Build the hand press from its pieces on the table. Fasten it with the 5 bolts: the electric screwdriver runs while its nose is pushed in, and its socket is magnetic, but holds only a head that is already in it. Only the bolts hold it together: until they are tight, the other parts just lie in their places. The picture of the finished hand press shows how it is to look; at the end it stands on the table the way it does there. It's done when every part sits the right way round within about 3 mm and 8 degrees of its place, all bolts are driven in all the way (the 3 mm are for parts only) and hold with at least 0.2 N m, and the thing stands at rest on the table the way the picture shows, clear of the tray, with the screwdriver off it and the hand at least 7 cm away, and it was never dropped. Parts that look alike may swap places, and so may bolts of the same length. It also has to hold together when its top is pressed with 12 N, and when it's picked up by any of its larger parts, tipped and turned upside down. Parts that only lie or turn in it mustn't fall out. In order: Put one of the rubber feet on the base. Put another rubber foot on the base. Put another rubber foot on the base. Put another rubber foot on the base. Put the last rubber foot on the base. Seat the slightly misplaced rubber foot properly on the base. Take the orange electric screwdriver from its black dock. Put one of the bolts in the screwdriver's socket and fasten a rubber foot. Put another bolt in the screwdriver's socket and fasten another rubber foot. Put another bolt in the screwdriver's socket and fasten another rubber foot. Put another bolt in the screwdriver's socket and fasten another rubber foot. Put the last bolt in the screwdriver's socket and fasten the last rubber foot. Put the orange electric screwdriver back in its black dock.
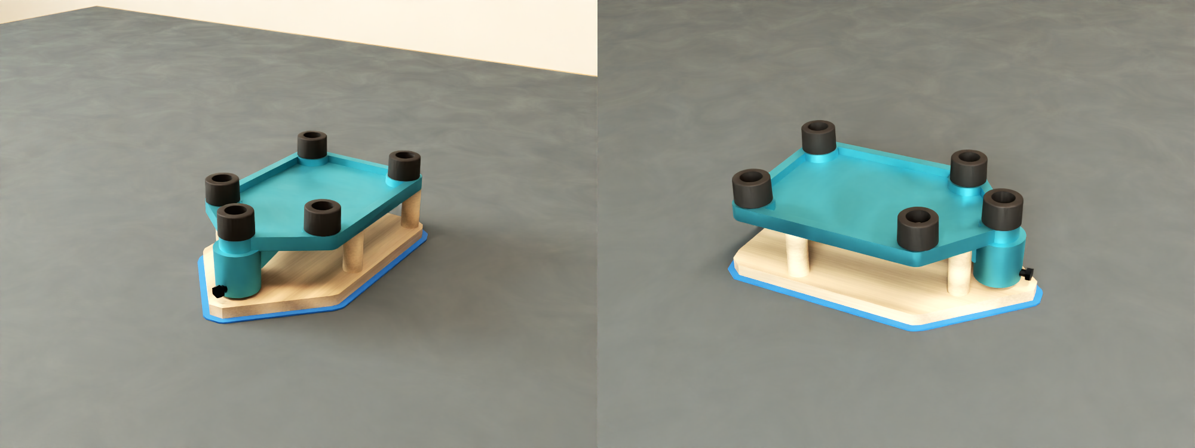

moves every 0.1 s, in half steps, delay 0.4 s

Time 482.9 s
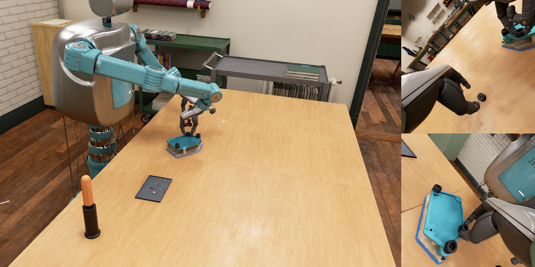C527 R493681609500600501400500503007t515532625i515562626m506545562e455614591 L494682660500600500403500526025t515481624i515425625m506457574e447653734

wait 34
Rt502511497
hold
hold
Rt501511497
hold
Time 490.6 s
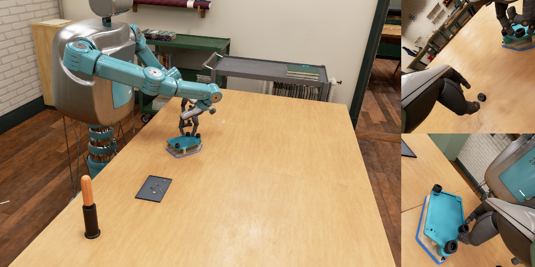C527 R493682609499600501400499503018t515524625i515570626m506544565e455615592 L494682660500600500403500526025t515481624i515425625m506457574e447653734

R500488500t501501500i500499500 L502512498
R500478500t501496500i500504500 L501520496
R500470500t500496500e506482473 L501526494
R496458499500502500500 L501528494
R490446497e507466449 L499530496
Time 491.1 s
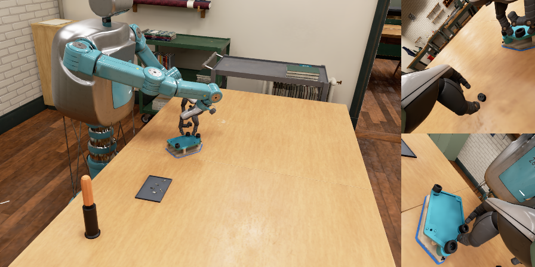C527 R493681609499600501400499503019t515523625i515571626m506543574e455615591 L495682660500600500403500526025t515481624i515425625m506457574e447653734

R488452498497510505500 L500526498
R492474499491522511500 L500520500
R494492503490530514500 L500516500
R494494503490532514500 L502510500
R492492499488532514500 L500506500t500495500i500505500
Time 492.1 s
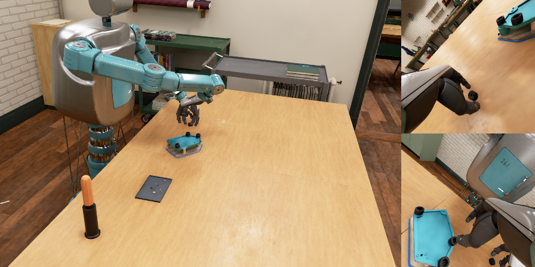C527 R490667609488599493405491529025t515519625i515574626m506543574e456609585 L495692659500600500403500526023t515480624i515426625m506457574e444654733

R486488500488532514500 Lt500497500i500505500
R488488500488534514500 Lt500496500i500505500
R486488500490534514500 Li500506500
R486490498490532514500 Lt499496500i500506500
R488490498490532514500 Lt500498500i500504499
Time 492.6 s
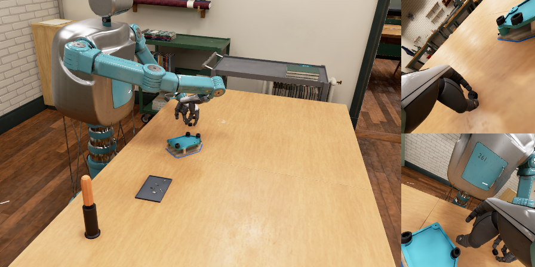C527 R485664608472595487420484559025t515519625i515574626m506543574e456609581 L495693659500600500403500526013t515473624i516435626m506457574e444655733

R488488498488532516500 Lt500493498i501507497m500500498
R488488498488534516500 Lt501489497i502510496m500500497
R486490498488534514500 Lm500500497
R486490498490532514500e486500454 Lt501488497i501510497m500500497
R488490498490532514500 Li501510497m500500497
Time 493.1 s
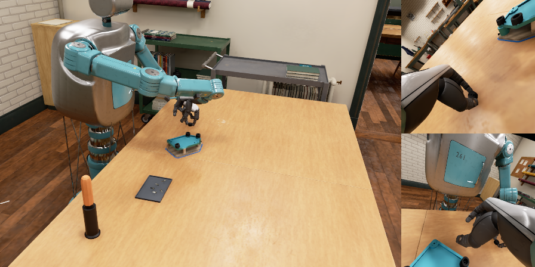C527 R481661608457589488444483581025t515519625i515574626m506543574e455611572 L495692659500600500403500526009t515472625i515439626m506456574e444655733

R492490497488532514500 Lm500500497
R492492497488534514500 Lm500500497
R494494497490534514500 Lt501489497i502511497m500500497
R494496497490532514500 Lm500500497
R495496497488532514500 Lm500500497
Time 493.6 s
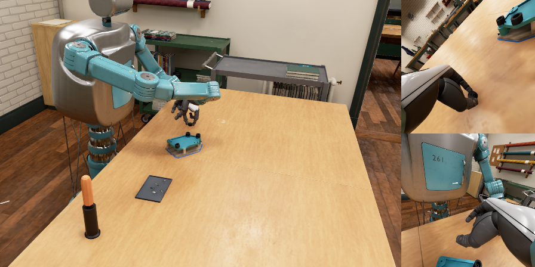C527 R478658608444583493469487594025t515519625i515574626m506543574e452612562 L495692659500600500403500526008t515471624i515440625m506456570e444655733

R495496495488532514500 Lm500500497
R497496494490532515500
R499498494492532517500e484498470 Lm500499498
R499498494496530519500
R499500492499530522500
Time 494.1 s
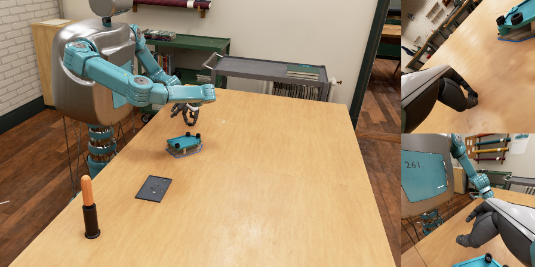C527 R475656607433574503502497600025t515519625i515574626m506543574e446613551 L495692659500600500403500526008t515470624i516440626m506456565e444655733

R501500492499530522500
R501502492499528522500
R501502494501528524500
R501502492501530524500
R501502492501530524500
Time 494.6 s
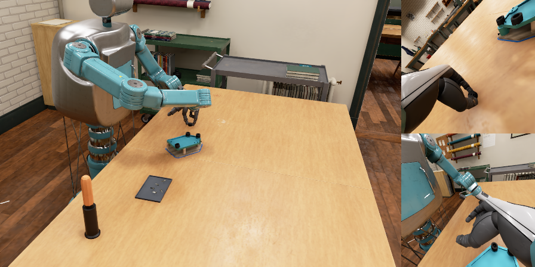C527 R475655606424561520530505595025t515519625i515574626m506543574e442614544 L495692659500600500403500526008t515470624i516440626m507455563e444655733

R503502490499528522500
R503504492499528522500
R503504492501530522500e475502477
R503504492501530524500
R501506492501528524500
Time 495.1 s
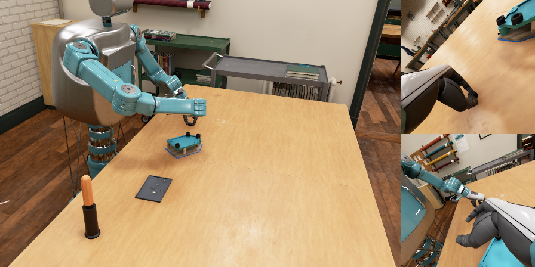C527 R475654605420545541551514585025t515519625i515574626m506543574e436617539 L495692659500600500403500526008t515470624i516440626m507455563e444655733

R503506492499528524500e469516478
R505504489499530522500 Lt502489497
R505504489499530522500
R503504490501530522500
R503506492501528524500e465514483
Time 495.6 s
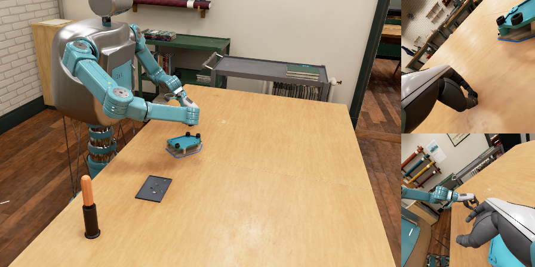C527 R476655604426528561567526569025t515519625i515574626m506543574e430619533 L495692659500600500403500526008t515470624i516440626m507455563e444655733

R505506491501528524500
R503506492501530522500
R503504492499530522500 Lt501490497
R503504492499530524500
R503504494501528524500
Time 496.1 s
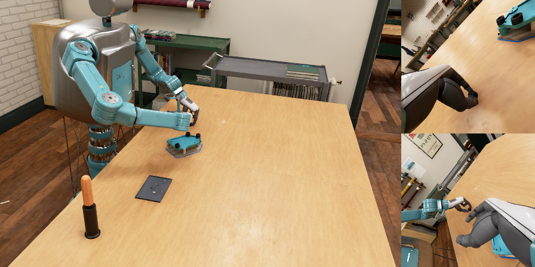C527 R477655602440514579576542550025t515519625i515574626m506543574e421622528 L495692659500600500403500526008t516470624i516439626m507455563e444655733

R501506494501528522500
R501504494499528522500
R503504492499530524500
R503502492499530524500
R501504494501530522500
